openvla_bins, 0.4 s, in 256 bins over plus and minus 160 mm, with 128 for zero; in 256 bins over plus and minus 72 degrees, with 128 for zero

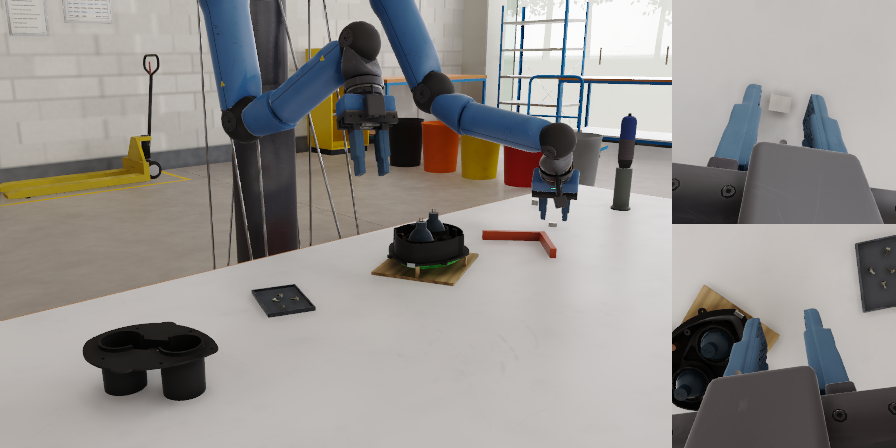R 60 -95 1085, 9 99 -14, -94 3 -33, 32. L 504 -26 1476, 22 65 73, 93 8 -35, 36. Base. Camera 389, -1 -97 -25

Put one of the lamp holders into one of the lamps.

128 128 128 128 128 128 88 129 134 132 128 128 128 98 128 128 128
